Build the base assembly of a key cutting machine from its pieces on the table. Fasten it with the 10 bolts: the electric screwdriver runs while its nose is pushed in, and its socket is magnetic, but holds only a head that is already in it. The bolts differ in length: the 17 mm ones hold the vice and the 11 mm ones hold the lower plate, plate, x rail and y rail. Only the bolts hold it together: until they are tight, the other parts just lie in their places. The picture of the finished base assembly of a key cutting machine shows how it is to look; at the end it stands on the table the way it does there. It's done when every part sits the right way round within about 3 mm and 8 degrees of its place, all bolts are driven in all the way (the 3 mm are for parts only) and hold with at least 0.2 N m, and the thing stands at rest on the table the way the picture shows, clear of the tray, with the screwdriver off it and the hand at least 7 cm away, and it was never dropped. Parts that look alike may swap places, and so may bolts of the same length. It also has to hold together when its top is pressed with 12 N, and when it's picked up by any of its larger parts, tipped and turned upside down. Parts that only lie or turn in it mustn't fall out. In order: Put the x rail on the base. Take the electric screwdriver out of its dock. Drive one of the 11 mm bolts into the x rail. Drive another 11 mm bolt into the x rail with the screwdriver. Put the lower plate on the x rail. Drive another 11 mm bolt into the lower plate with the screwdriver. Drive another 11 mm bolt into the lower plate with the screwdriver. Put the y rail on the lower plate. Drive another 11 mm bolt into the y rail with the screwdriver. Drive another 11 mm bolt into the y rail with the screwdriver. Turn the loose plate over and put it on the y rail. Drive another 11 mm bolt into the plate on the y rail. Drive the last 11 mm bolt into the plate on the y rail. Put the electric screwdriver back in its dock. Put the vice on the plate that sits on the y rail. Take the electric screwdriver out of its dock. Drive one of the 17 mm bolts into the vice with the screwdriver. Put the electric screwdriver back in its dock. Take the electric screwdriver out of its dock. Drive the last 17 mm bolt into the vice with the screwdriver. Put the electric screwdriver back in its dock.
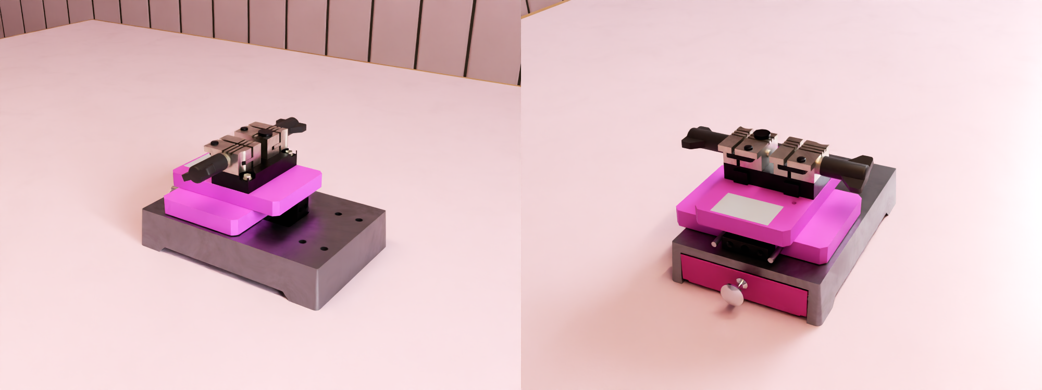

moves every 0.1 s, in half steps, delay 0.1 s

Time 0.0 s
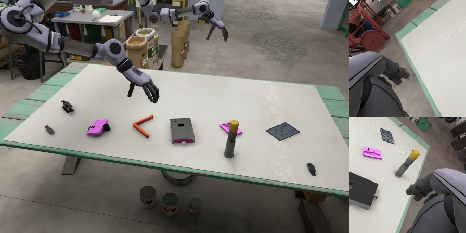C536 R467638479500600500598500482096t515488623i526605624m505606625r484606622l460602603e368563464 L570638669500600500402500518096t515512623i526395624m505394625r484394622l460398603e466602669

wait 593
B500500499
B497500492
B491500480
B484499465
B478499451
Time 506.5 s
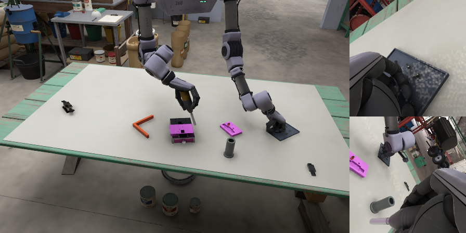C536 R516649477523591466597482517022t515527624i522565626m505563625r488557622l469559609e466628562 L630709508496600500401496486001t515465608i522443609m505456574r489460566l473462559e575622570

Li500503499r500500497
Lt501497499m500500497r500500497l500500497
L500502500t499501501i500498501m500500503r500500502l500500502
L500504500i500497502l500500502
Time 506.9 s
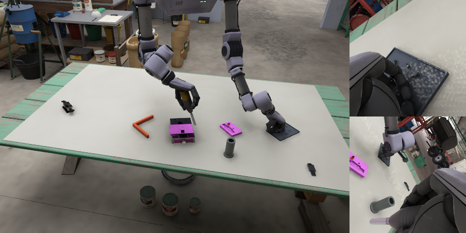C536 R516649477523591466597482517022t515527624i522565626m505563625r488557622l469559609e466628562 L630709508496600500401496486000t516461607i521447608m505456571r489460563l473462557e575622570

Li500497503
Lt500500501i500500502
Lt500497501i500503502
L498502500
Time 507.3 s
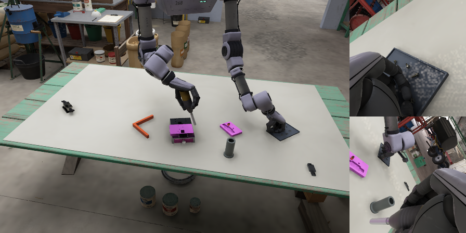C536 R516649477523591466597482517022t515527624i522565626m505563625r488557622l469559609e466628562 L630709508496600500401496486000t516461607i521447608m505456574r489460566l473462559e575622570

Lt500497501i500503501
Lt500499499i500501499m500500499
L496506501500500502500t501497498i500503498m500500497r500500497l500500498
Li500503497
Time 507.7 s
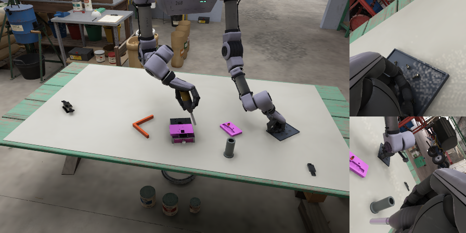C536 R516649477523591466597482517022t515527624i522565626m505563625r488557622l469559609e466628562 L631708508496600500401496486000t515460609i521448610m505456574r489460566l473462559e575622570

Lt501496498i500504498m500500497r500500497l500500497
Lm500500497r500500497
Lm500500497r500500497l500500498
Lm500500497r500500497l500500498
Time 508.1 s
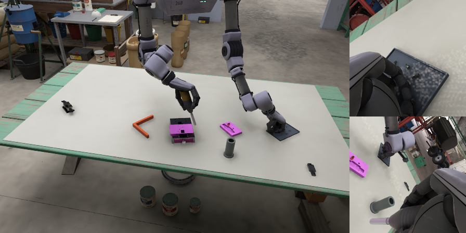C536 R516649477523591466597482517022t515527624i522565626m505563625r488557622l469559609e466628562 L631709508496600500401496486000t515460608i521448609m505456570r489460562l473462556e575622570

Lm500500497r500499497l500500498
L499502502m500500497l500499498
L499496502m500500497
L499488502t501497499r500499499l500499499
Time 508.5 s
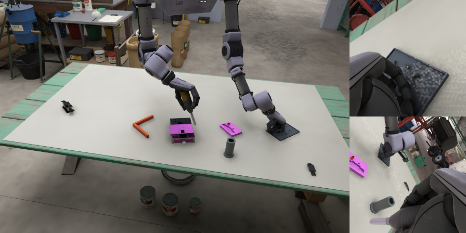C536 R516649477523591466597482517022t515527624i522565626m505563625r488557622l469559609e466628562 L630709508495600500401495486000t515460607i521448609m505456567r488459559l473462554e575622570

L500478500l500499499
L500468498r500499499
L498466499500498500500l500499499
L496474501
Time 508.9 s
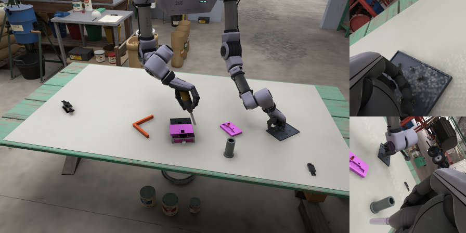C536 R516649477523591466597482517022t515527624i522565626m505563625r488557622l469559609e466628562 L630704509495600500401495486000t515459607i521449609m505456565r488458558l472461553e574623572

L498484500
hold
L500498498m500499500
hold
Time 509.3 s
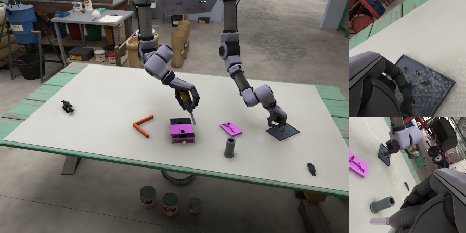C536 R516649477523591466597482517022t515527624i522565626m505563625r488557622l469559609e466628562 L630700509495600500401495485000t515459607i521449609m505456565r488458557l472460552e573624574

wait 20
Lt501498500
hold
Li500504497
hold
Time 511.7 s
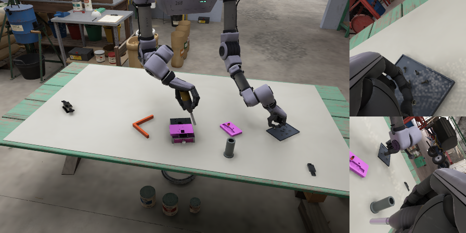C536 R516649477523591466597482517022t515527624i522565626m505563625r488557622l469559609e466628562 L630700509495600500401495485000t515459608i521449609m505455565r488458557l472460552e573624574

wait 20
R502498500
R510500498497496497500 L494496493497504505500
R521502493493492489500 L489490486496510511500
R542506488489488478500 L478482474494520518500
R560510484485482469500 L469476464491528525500
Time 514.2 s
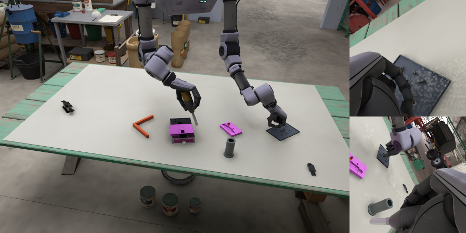C536 R518650477527589464596479520022t515527624i522565626m505563625r488557622l469559609e466628562 L628699507491600499401491489000t515459608i521449609m505455565r488458557l472460552e572624575

R576514480479478462500 L459470454486534530500
R583516477474478457500 L455464449481538533500
R585516478472478457500m499490496 L451466446477542532500
R583516479472480459500m499490496 L451472446473542527500
